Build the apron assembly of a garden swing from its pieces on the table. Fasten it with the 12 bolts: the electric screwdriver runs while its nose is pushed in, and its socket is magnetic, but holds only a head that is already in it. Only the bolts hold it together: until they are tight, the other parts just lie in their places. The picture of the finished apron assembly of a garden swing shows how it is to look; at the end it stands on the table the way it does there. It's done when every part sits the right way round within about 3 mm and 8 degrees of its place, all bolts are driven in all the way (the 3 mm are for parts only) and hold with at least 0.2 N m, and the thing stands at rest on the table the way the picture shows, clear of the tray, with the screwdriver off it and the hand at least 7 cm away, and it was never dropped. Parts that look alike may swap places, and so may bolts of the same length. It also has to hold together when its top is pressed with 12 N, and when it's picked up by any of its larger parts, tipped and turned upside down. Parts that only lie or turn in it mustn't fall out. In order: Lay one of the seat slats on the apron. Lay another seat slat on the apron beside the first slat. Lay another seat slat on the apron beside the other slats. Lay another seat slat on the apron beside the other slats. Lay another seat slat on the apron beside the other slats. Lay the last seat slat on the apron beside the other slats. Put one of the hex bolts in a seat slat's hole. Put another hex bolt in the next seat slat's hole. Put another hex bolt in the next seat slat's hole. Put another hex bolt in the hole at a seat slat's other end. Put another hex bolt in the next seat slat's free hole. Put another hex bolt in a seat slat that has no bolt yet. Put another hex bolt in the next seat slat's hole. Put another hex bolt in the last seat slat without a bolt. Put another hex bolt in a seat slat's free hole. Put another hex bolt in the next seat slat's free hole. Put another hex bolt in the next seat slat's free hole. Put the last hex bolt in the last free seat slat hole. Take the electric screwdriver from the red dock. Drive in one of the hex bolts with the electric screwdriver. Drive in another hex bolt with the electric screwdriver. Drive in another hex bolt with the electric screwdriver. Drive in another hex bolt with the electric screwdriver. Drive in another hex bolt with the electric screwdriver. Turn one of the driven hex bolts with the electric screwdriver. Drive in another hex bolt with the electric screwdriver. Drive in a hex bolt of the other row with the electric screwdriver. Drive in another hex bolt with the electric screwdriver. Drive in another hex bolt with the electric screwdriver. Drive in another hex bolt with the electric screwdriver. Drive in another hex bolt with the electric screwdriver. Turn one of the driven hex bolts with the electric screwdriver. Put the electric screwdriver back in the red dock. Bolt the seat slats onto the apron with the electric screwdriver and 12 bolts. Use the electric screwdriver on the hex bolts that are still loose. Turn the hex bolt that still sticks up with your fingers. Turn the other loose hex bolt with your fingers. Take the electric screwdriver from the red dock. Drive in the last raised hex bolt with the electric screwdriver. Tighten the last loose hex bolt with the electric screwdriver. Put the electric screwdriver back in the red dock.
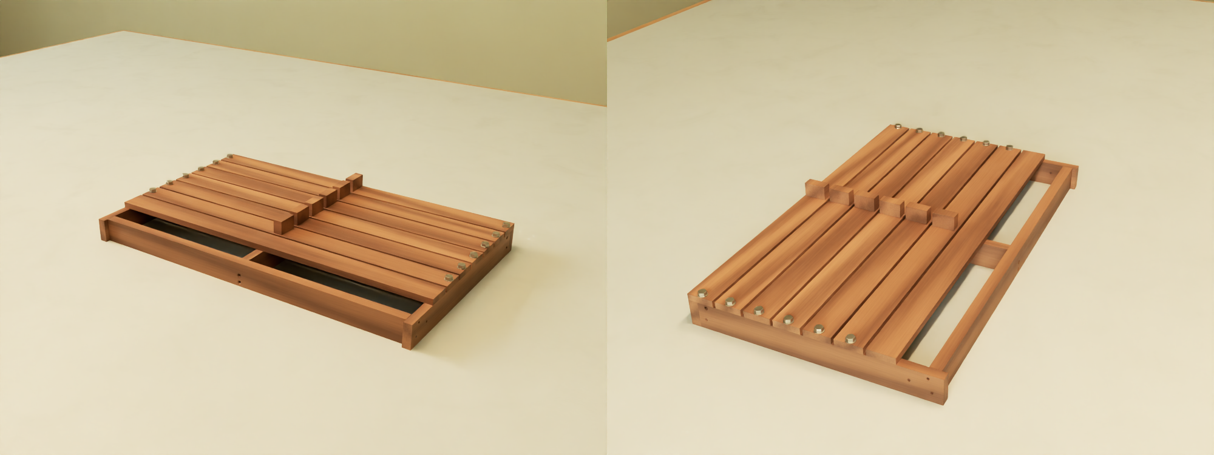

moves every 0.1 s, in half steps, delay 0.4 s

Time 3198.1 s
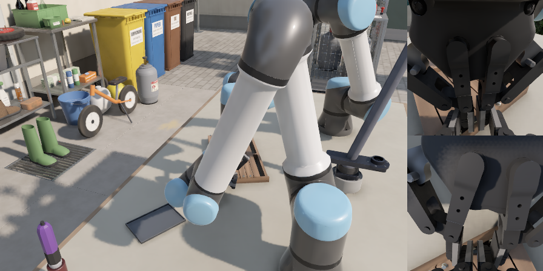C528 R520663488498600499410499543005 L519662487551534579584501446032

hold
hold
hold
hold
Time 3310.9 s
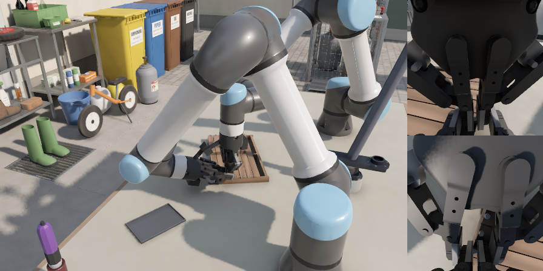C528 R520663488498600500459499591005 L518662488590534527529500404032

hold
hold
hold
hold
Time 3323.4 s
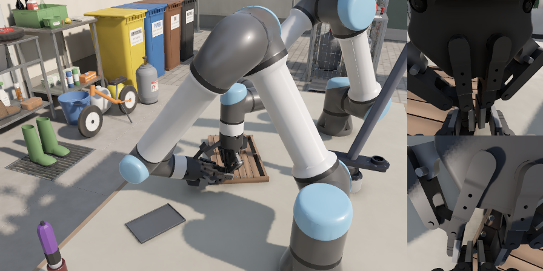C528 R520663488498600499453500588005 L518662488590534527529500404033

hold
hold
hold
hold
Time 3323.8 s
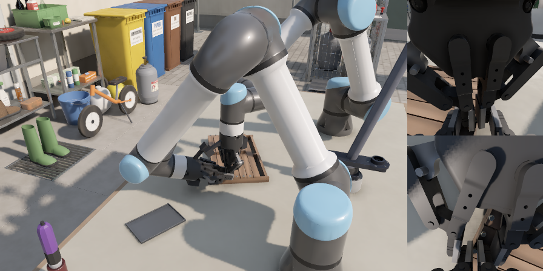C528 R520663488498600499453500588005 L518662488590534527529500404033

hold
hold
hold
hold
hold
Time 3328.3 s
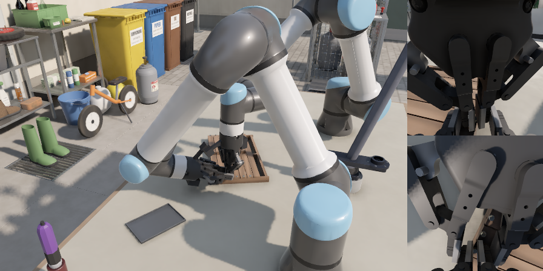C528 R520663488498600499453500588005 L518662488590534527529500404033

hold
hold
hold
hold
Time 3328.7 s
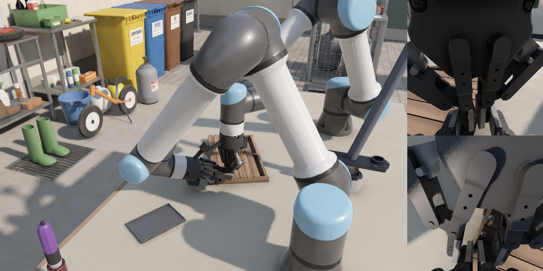C528 R520663488498600499453500588005 L518662488590534527529500404033

hold
hold
hold
hold
hold
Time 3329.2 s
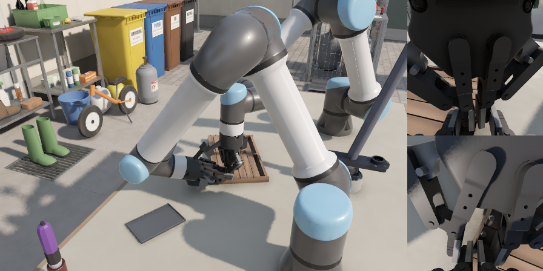C528 R520663488498600499453500588005 L518662488590534527529500404033

hold
hold
hold
hold
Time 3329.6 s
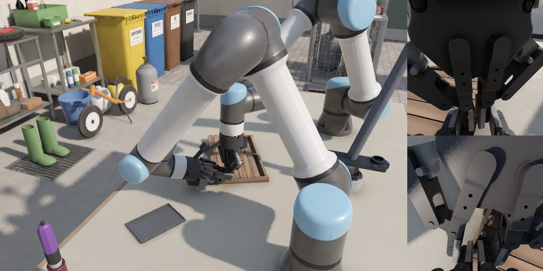C528 R520663488498600499453500588005 L518662488590534527529500404033

hold
hold
hold
hold
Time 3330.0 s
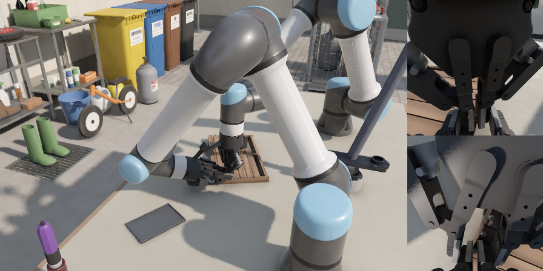C528 R520663488498600499453500588005 L518662488590534527529500404033

hold
hold
hold
hold
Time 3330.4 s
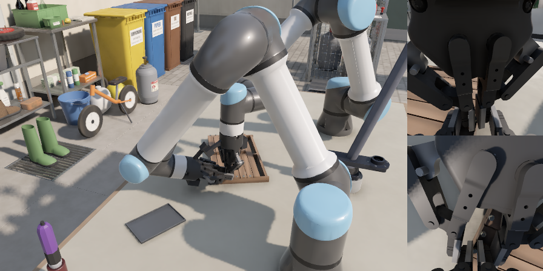C528 R520663488498600499453500588005 L518662488590534527529500404033

hold
hold
hold
hold
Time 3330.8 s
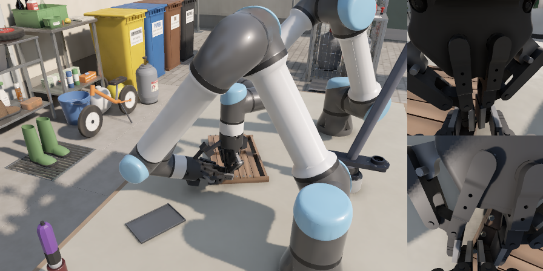C528 R520663488498600499453500588005 L518662488590534527529500404033

hold
hold
hold
hold
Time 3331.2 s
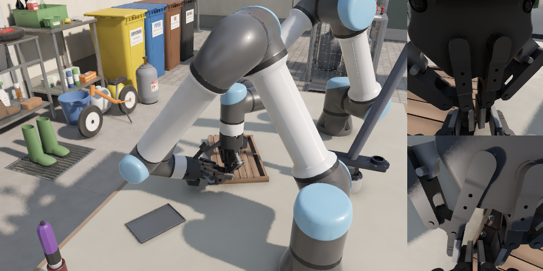C528 R520663488498600499453500588005 L518662488590534527529500404033

hold
hold
hold
hold
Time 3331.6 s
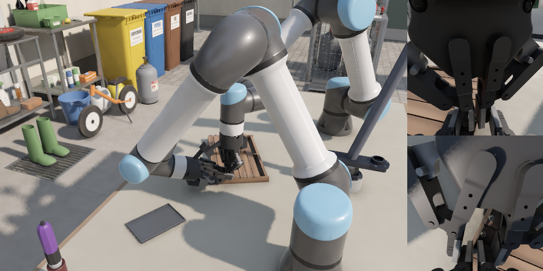C528 R520663488498600499453500588005 L518662488590534527529500404033

hold
hold
hold
hold
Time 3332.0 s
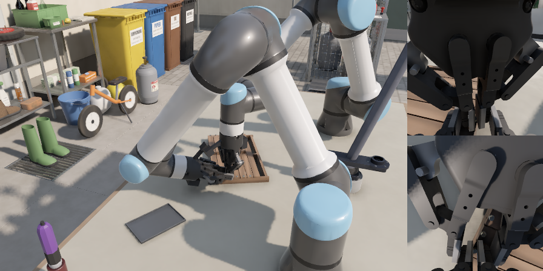C528 R520663488498600499453500588005 L518662488590534527529500404033

hold
hold
hold
hold
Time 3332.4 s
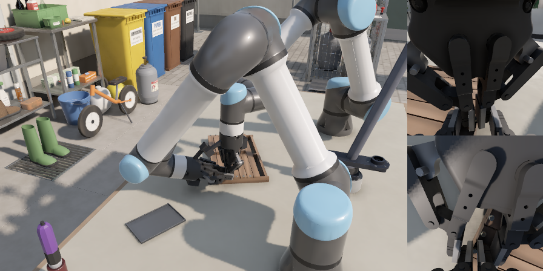C528 R520663488498600499453500588005 L518662488590534527529500404033

hold
hold
hold
hold
hold
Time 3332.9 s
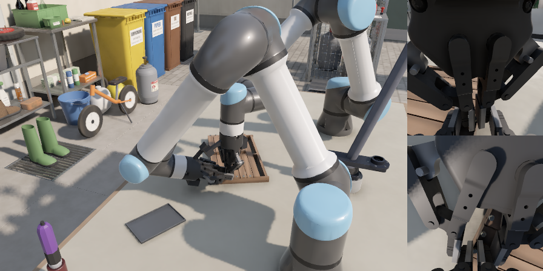C528 R520663488498600499453500588005 L518662488590534527529500404033

hold
hold
hold
hold
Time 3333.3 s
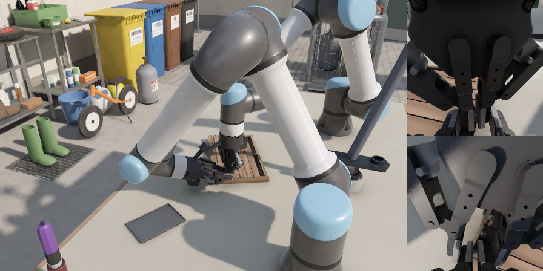C528 R520663488498600499453500588005 L518662488590534527529500404033

hold
hold
hold
hold
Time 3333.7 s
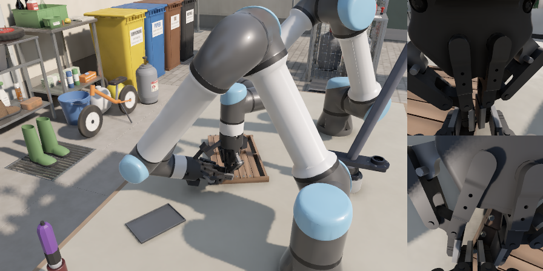C528 R520663488498600499453500588005 L518662488590534527529500404033

hold
hold
hold
hold
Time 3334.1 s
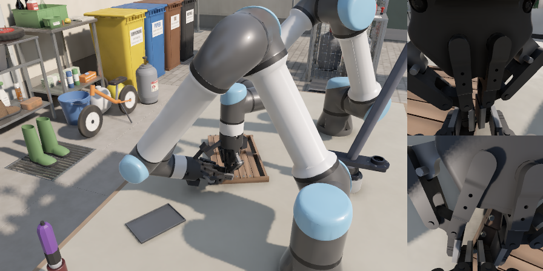C528 R520663488498600500453500588005 L518662488590534527529500404033

L496500502500502500521
hold
hold
L499500503500500500500
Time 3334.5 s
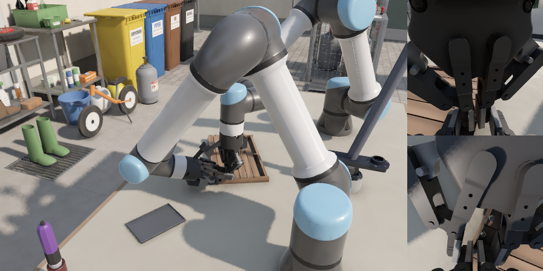C528 R520663488498600499453500588005 L518662488590534527529500404033

hold
L500500500
hold
hold
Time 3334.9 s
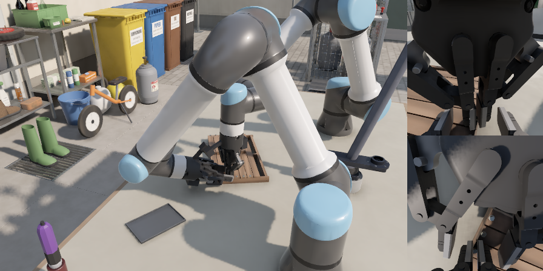C528 R520663488498600500452499588005 L518662488590534527528500404054

hold
hold
hold
hold
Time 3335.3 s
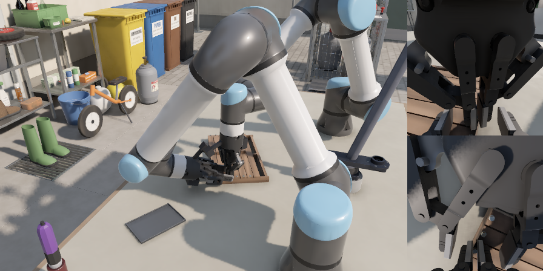C528 R520663488498600500452499587005 L518662488590534527529500404054

hold
hold
hold
hold
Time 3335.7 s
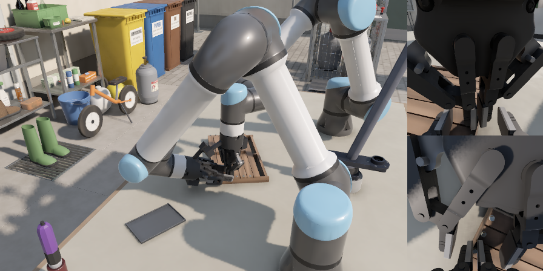C528 R520663488498600500451499587005 L518662488590534527528500404054

R510538501
R511538503
hold
R511536503
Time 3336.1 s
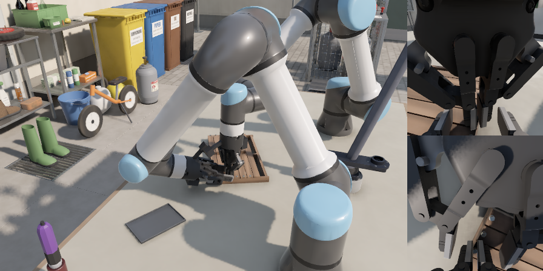C528 R520663488498600500451499587005 L518662488590534527528500404054

hold
R511538503
hold
R512538505
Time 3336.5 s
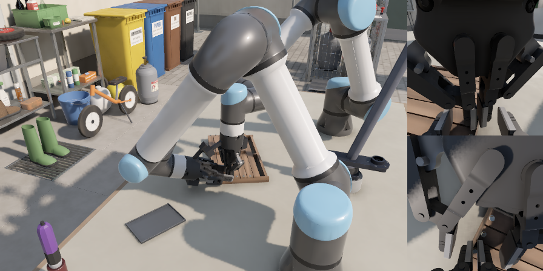C528 R520663488497600500451499587005 L518662488590534527528500404054

hold
hold
hold
hold
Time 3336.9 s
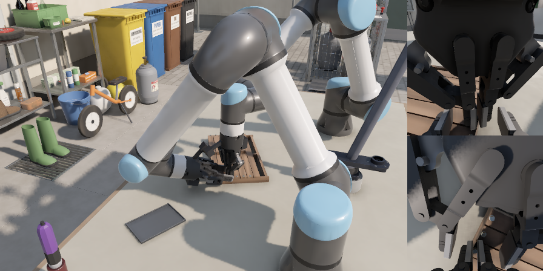C528 R520663488497600500451499587005 L518662488590534527528500404054

hold
R515538506
hold
hold
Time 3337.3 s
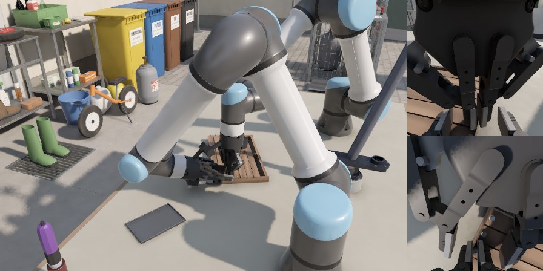C528 R520663488497600500451499587005 L518662488590534527528500404054

hold
hold
hold
hold
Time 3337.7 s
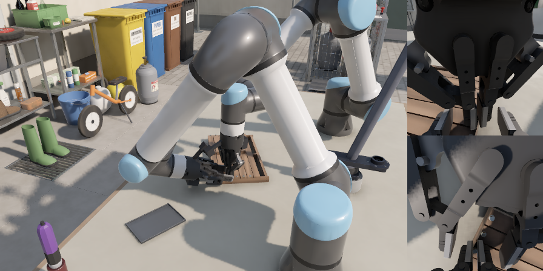C528 R520663488497600499452499587005 L518662488590534527528500404054

hold
hold
hold
hold
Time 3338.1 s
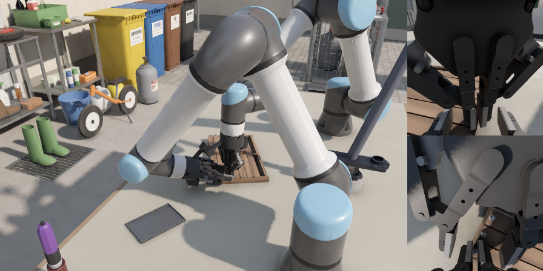C528 R520663488497600499451499587005 L518662488590534527528500404054

hold
hold
hold
hold
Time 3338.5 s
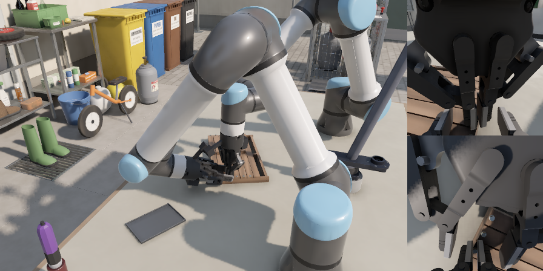C528 R520663488497600499451499587005 L518662488590534527528500404054

hold
hold
hold
R515540506
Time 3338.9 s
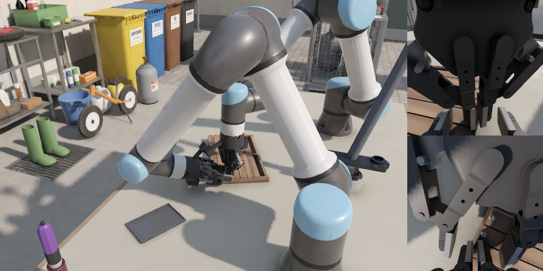C528 R520663488497600499451499587005 L518662488590534527528500404054

hold
hold
hold
hold
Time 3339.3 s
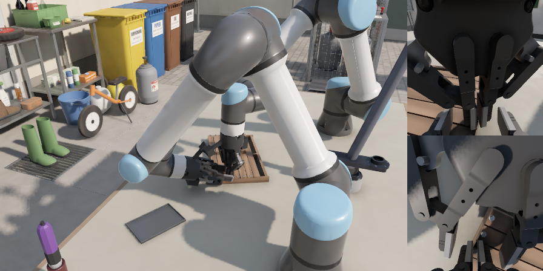C528 R520663488497600499451499587005 L518662488590534527528500404054

hold
hold
hold
hold
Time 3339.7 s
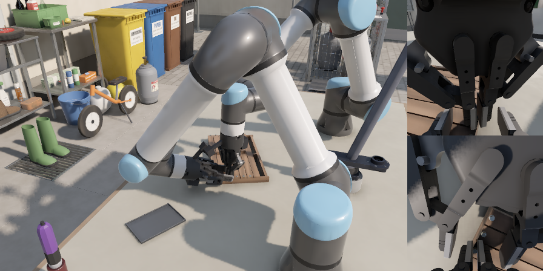C528 R520663488497600499451499587005 L518662488590534527528500404054

hold
R515540507
hold
hold
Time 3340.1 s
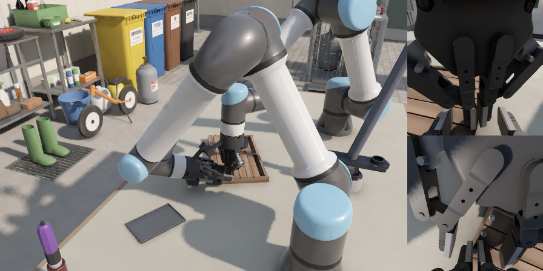C528 R520663488497600499451499587005 L518662488590534527528500404054

hold
hold
hold
hold
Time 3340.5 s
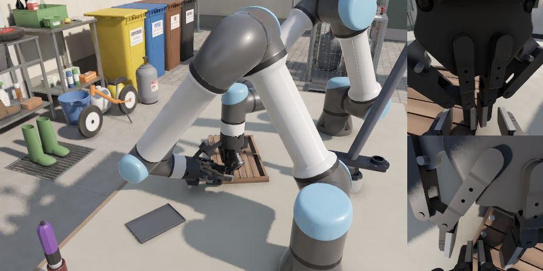C528 R520663488497600499451499587005 L518662488590534527528500404054

hold
hold
hold
hold
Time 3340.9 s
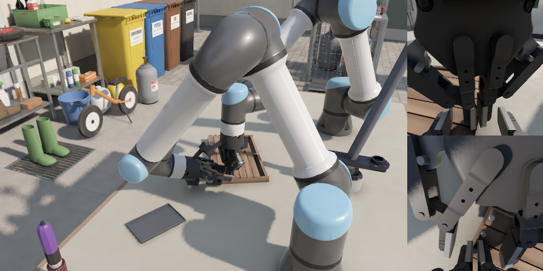C528 R520663488497600499451499587005 L518662488590534527528500404054

hold
hold
hold
hold
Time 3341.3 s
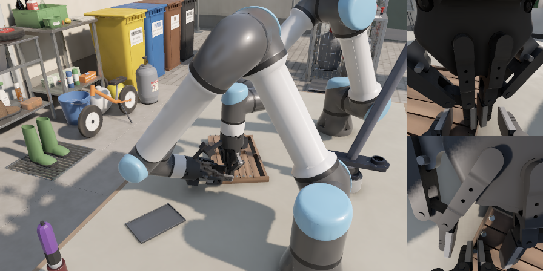C528 R520663488497600499451499587005 L518662488590534527528500404054

hold
hold
R514542508
hold
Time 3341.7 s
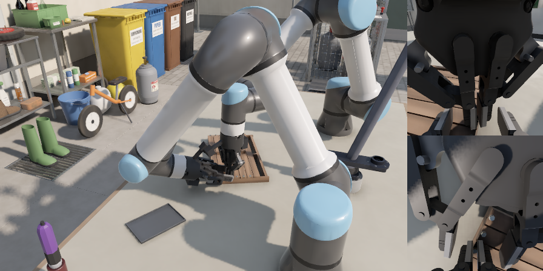C528 R520663488497600499451499587005 L518662488590534527528500404054

hold
hold
R514540508
hold
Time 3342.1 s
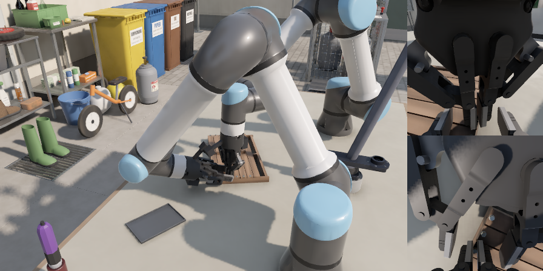C528 R520663488497600499451499587005 L518662488590534527528500404054

hold
R514542508
hold
hold
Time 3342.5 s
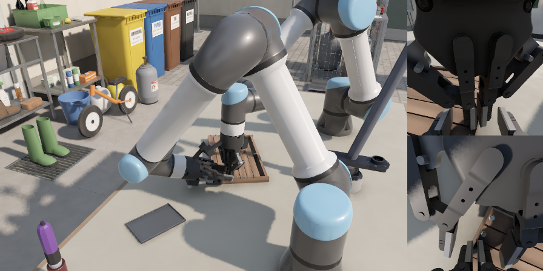C528 R520663488497600499451499587005 L518662488590534527528500404054

R514540508
hold
hold
hold
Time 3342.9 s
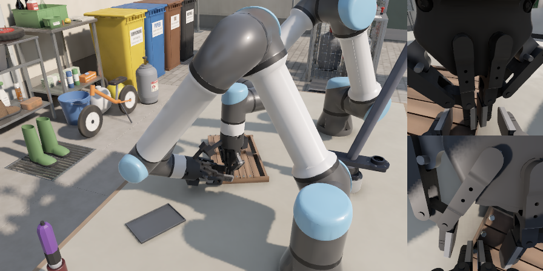C528 R520663488497600499451499587005 L518662488590534527528500404054

hold
R514542508
hold
hold
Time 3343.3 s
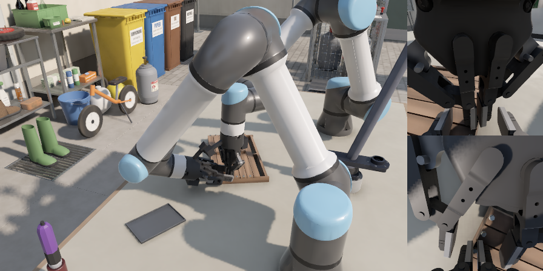C528 R520663488497600499451499587005 L518662488590534527528500404054

hold
hold
hold
hold
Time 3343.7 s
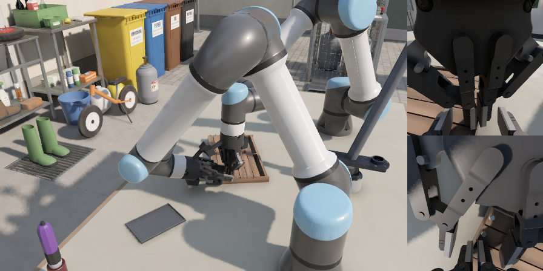C528 R520663488497600499451499587005 L518662488590534527528500404054

hold
hold
hold
hold
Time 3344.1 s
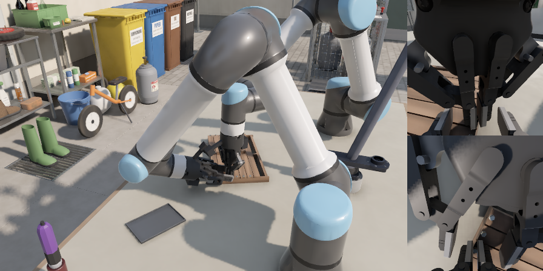C528 R520663488497600499451499587005 L518662488590534527528500404054

hold
hold
hold
L500500500500496500500
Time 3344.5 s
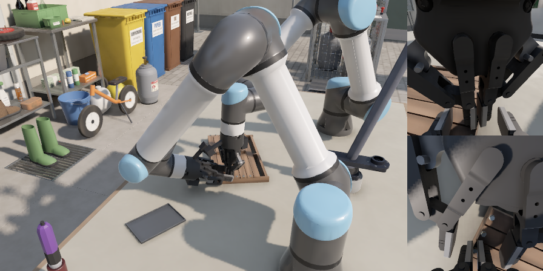C528 R520663488497600499451499587005 L518662488590534527528500404054

L502500499500486500500
L501500497500476500500
L501498497500472500500
L501498497500472500500
